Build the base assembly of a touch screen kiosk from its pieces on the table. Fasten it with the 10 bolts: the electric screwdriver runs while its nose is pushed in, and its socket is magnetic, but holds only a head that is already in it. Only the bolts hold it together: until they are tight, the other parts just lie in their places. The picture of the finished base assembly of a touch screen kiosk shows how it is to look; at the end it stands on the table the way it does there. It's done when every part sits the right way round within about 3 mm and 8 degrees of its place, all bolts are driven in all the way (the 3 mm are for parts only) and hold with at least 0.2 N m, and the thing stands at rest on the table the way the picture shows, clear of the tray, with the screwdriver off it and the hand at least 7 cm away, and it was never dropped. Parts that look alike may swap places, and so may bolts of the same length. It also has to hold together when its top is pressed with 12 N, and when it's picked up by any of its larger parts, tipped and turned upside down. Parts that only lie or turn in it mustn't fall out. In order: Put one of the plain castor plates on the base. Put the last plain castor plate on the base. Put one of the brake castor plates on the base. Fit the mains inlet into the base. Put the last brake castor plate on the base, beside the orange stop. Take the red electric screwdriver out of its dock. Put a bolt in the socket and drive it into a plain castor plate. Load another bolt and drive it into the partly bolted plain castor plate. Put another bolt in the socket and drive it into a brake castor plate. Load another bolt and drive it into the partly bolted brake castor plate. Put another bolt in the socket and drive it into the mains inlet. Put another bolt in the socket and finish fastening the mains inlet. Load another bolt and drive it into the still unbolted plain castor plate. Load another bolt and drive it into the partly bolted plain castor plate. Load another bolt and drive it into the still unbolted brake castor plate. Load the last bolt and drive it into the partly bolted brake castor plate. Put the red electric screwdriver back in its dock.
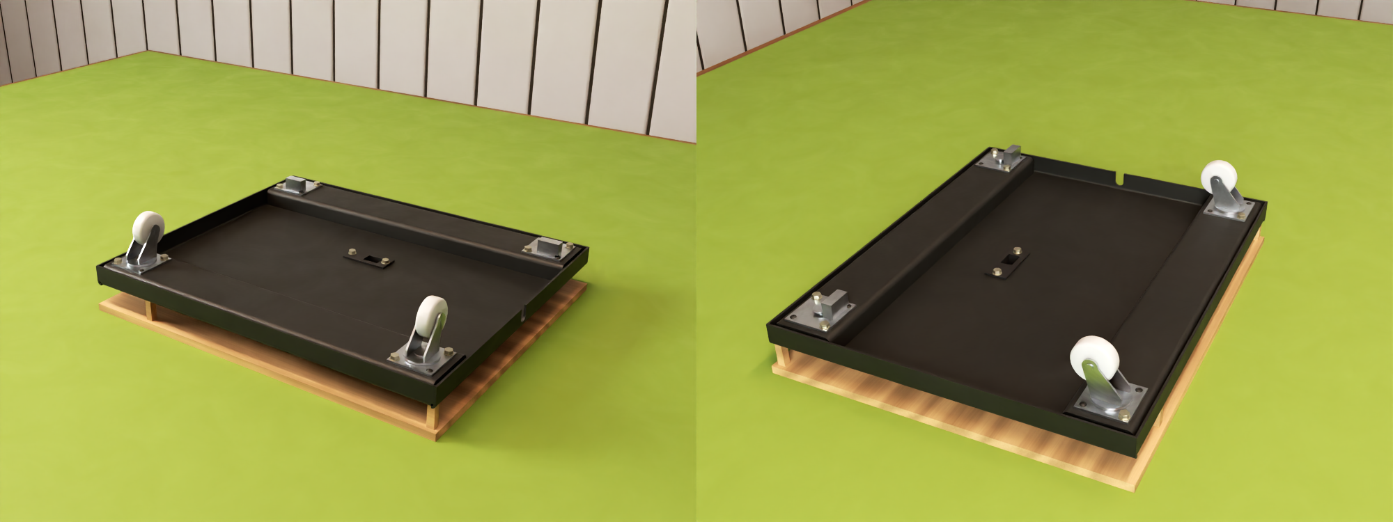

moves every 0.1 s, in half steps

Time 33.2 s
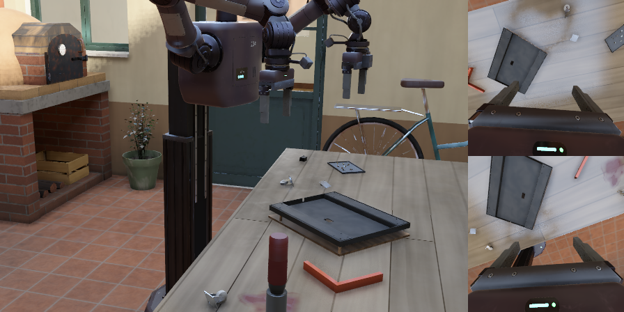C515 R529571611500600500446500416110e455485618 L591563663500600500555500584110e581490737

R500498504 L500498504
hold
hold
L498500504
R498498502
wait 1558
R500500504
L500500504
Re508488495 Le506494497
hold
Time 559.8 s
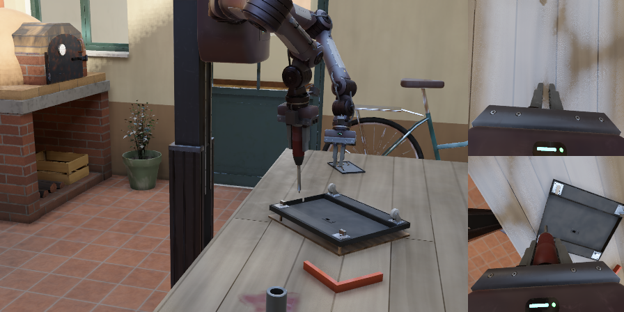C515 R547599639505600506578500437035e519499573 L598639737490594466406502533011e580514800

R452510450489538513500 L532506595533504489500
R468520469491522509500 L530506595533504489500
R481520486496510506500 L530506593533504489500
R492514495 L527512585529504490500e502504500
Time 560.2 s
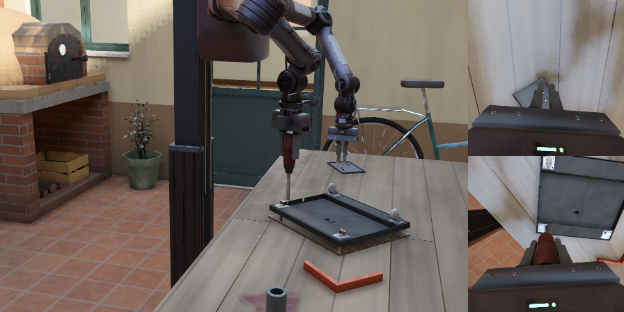C515 R542604633500600501568500426035e515501572 L605641757498600490407502537011e581511800

R496508498e506504501 L520516572525502492500e498516502
R496502500 L514520551519502494500
L509520531510502495500
L503518512
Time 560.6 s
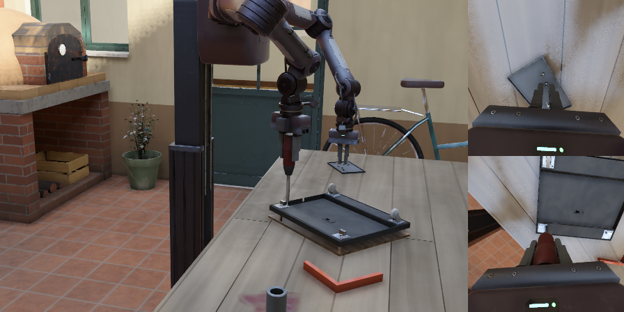C515 R542605633500600501568500426035e515501572 L608646767502600502408501538011e581513800

L498514504502500500500
hold
hold
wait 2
L498500500
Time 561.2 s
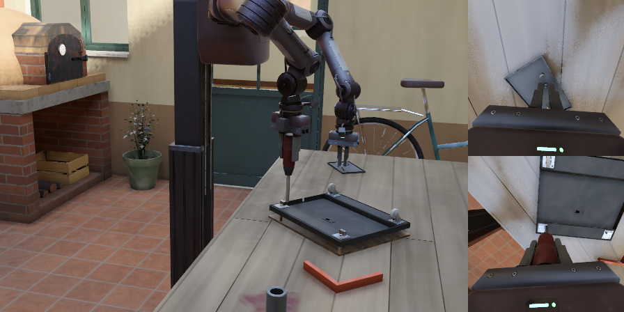C515 R541605633500600501568500427035e515501572 L608647767502600502408501538011e581515799

hold
hold
hold
L498498500
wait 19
R498500500 L498500500
R498502500 L498504500500498500500
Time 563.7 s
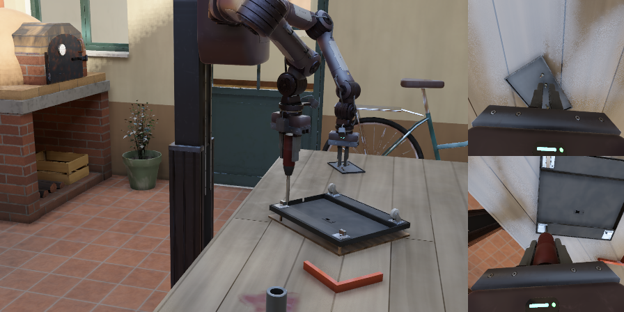C515 R542605633500600501568500427035e515501572 L608647767502600502408501538011e581515799

R498504500 L498510500
R498502500 L498512498
R498500500 L498510500
R500500500 L500506502
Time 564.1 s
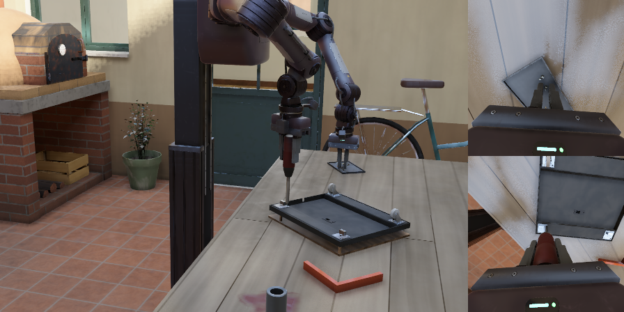C515 R542606633500600501568500427035e515502572 L608650767501600502407500537011e582516798

R498498500 L499502506
R496498502 L499500508
R496498504 L501500510
R494498501 L501500510
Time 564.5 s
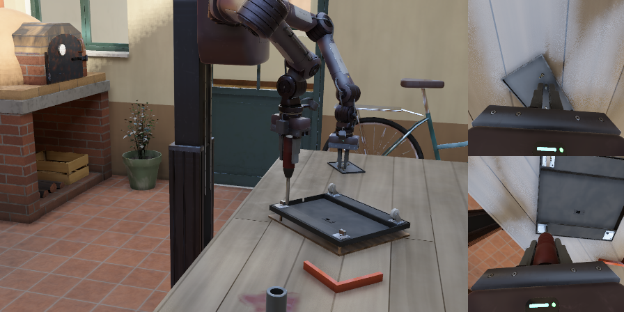C515 R541606633500600501568500427035e516502573 L608650768501600502407500537011e581517798

L501502508
R496498498 L501502508
R498498498e496508500
R502498500
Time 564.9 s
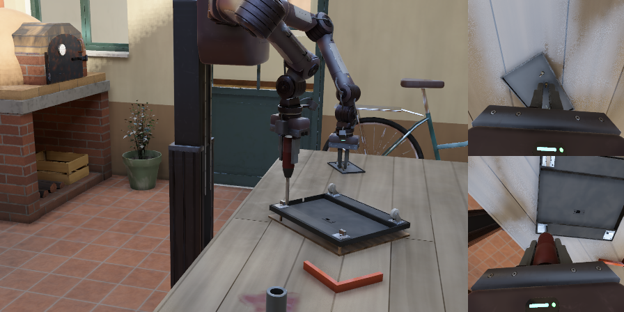C515 R541607633501600501568500427035e514503572 L608650769501600502407500537011e581517798

R502496502
R499496506
R496496506
R494496501
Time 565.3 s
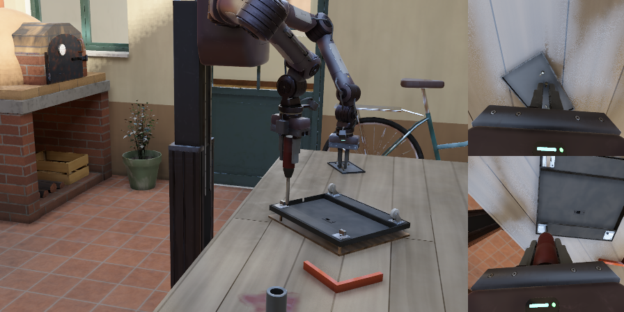C515 R541606633500600500568500427035e515503572 L609650769501600502407500537011e581517799

R494498498
R496498496
R500496496
R504496500
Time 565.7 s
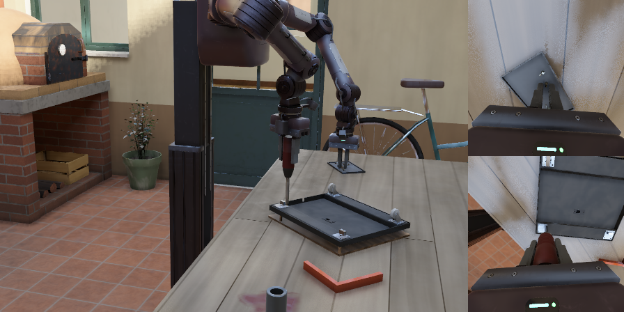C515 R541606633501600501568500426035e513503572 L609650769501600502407500537011e581517799

hold
R498500504
R496500504498502500500
R498500502
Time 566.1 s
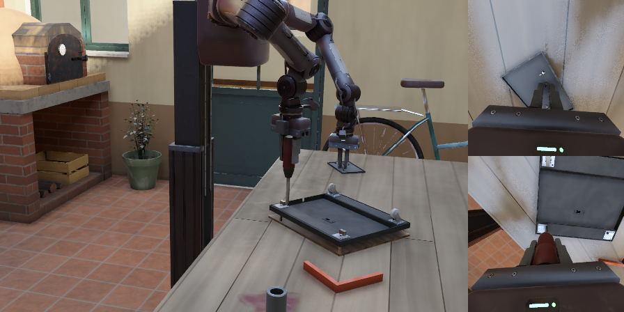C515 R541607633500600500567500426035e515503572 L609650769501600502407500537011e581517799

hold
hold
R498498502
hold
hold
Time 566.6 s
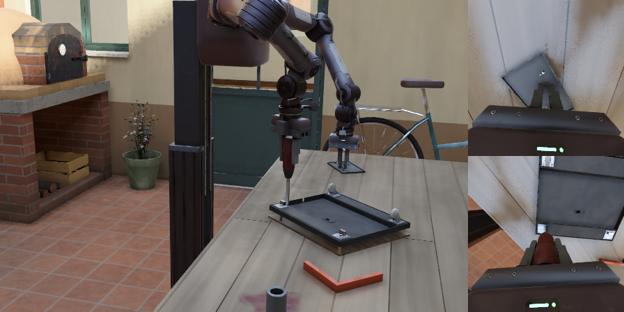C515 R541607633500600500567500426035e515504573 L609650769501600502407500537011e581517799

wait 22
R498498500
R498500500 L500500504
R498502500
R498504500
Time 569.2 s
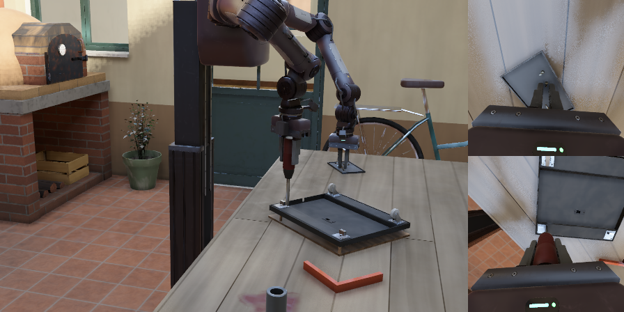C515 R542607633500600500567500426035e515504573 L609650769501600502407500537011e581517799

R498506500 L498502502500498498496
R498510500 L498502502
R496510500
hold
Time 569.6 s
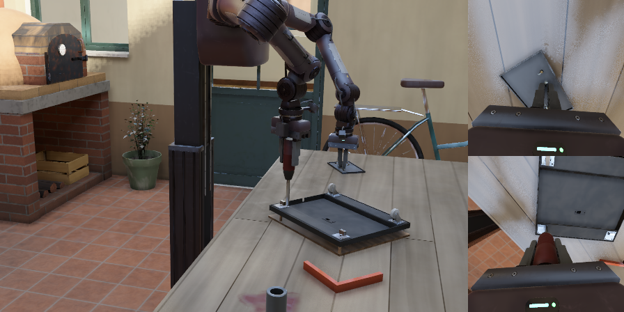C515 R542608633500600500567500426035e516504573 L608650770501600502407501537005e581517799

hold
R498506500
L504502500500500498495
hold
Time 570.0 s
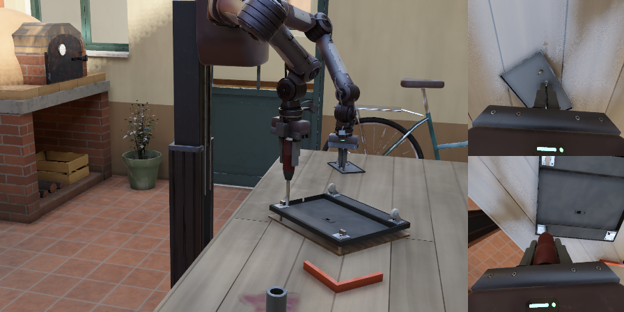C515 R542609633500600500567500426035e516504573 L608650770501600502407501537002e581517799

hold
L502502498
hold
hold
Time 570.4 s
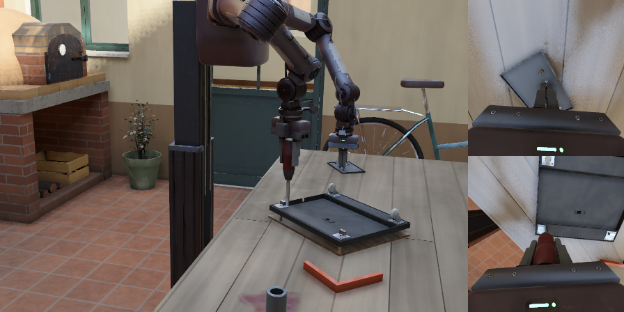C515 R542609633500600500567500426035e516504573 L608650770502600502407501537002e581517799

R496506500 L500502498500500500500
hold
R498506500
R498506500
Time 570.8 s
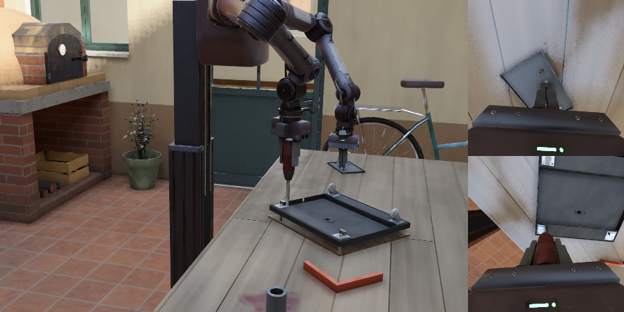C515 R542609633500600500567500426035e516505573 L608650770501600502407500537002e581517799

hold
hold
hold
R498506498
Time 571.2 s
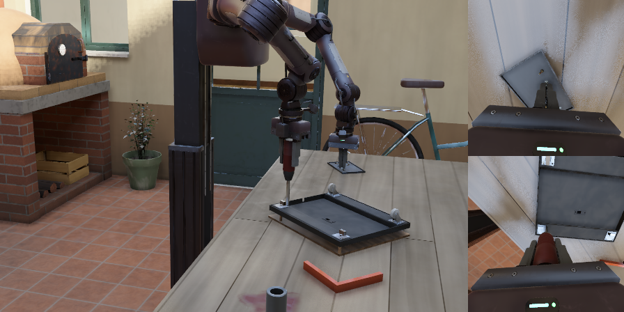C515 R542609633500600500567500426035e516505573 L608650770501600502407500537002e581517799

hold
R498506500500500500500
hold
hold
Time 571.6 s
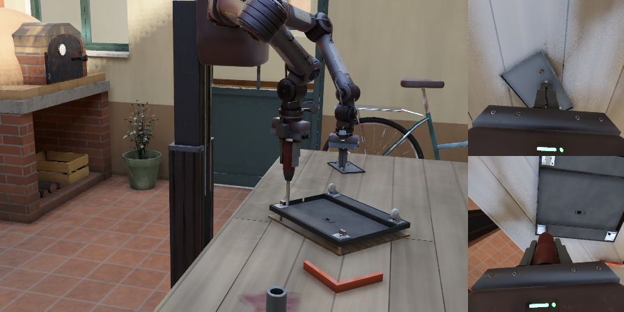C515 R542609633500600500568500426035e516505573 L608650770501600502407500537002e581517799

hold
R498506500
hold
R498506500
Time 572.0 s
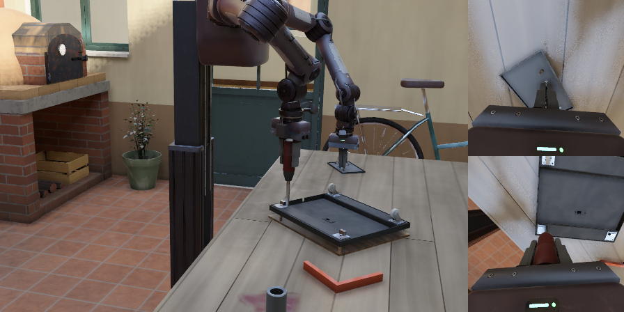C515 R542609633500600500568500426035e516505573 L608650770501600502407500537002e581517799

hold
R498506500
hold
hold
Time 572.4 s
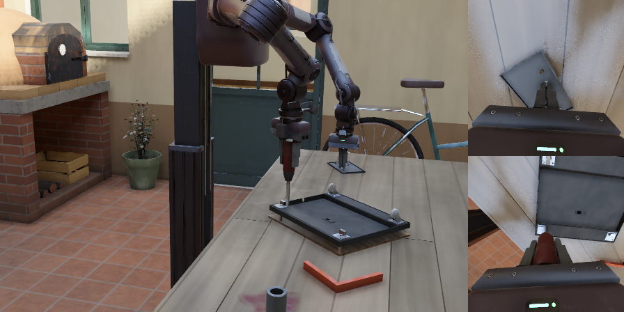C515 R542609633500600500568500426035e516505573 L608650770501600502407500537002e581517799

hold
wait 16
R498502500 L500496498
R498498500 L500490496
R498490500 L497478490498500500500
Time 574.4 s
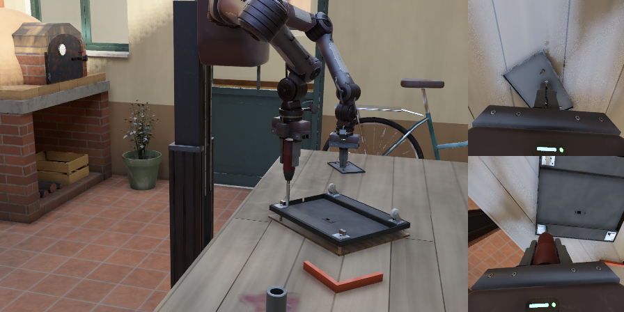C515 R542609633500600500568500426035e516505573 L609649769502600502407501537002e581516799

R498482502 L490470479494500501500
R503472508504500498500 L483470460488500505500
R512466521506500497500 L477474442481498506500
R527470536512500495500 L470484423477498508500
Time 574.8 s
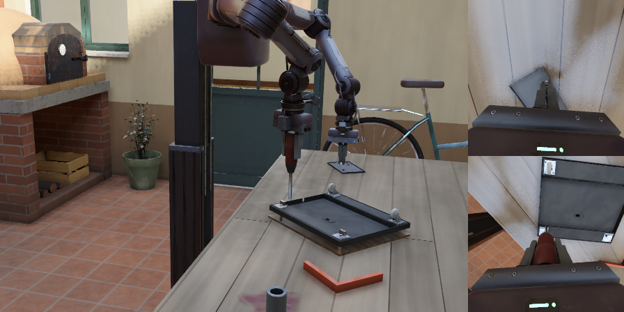C515 R544603637501600504567502426035e516503573 L605643759498600491407501536002e579514802

R540476552516500495500 L467490411473498510500
R555482563523500494500e533496511 L466494407471496510500
R564488574527500492500 L468496407469496509500e505516488
R566490576527500492500e535510515 L466496407469498509500
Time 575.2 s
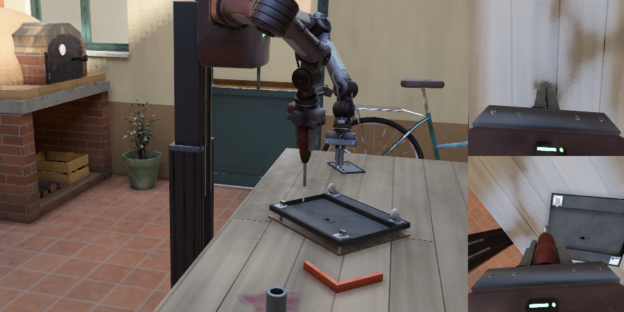C515 R557600651506598521568512428035e522502575 L598642738491595469406502533002e579517801

R564490578527500490500 L466496407469496509500
R562492575527500490500 L464496409469496509500
R562490571527500490500 L468490407469498509500
R556496569525500492500e534518521 L468490405471498510500
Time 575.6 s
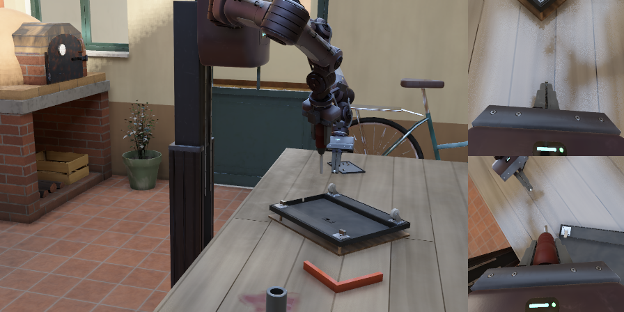C515 R571599668511591540569522431035e529507578 L591641718485584448405502531002e580522798

R549502560519502494500 L470490407471496510500
R534508545514502495500 L471492417473496508500
R519512532510500497500 L476494432477498506500
R509512517 L480496450486498505500
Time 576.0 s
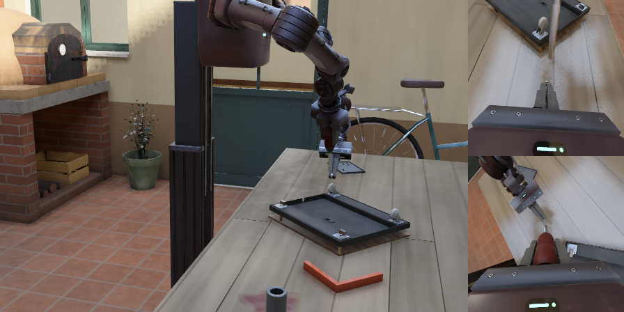C515 R578601677514587548570526433035e535511582 L586639701481573434404501528002e580529793

R501508508 L487496469490498503500
R500504502 L493496485
hold
hold
hold
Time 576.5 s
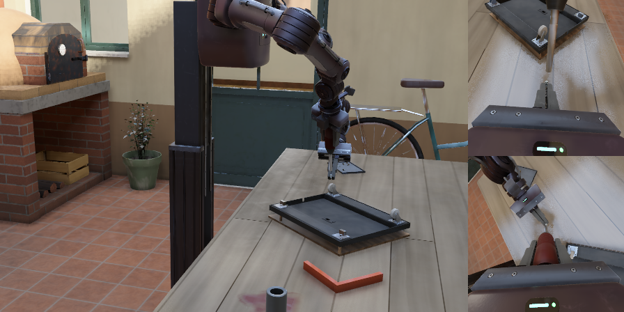C515 R578602677514587548569526433035e536512583 L585639698481570431404501528002e580531792

hold
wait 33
R498500502
R500506504
R501512508
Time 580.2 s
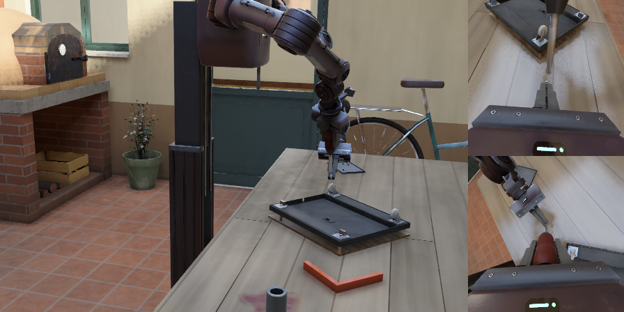C515 R579604678514586548569526433035e537513584 L585639698481570431404501528002e580531792

R503516510
R503514510
R501508506
R500504502
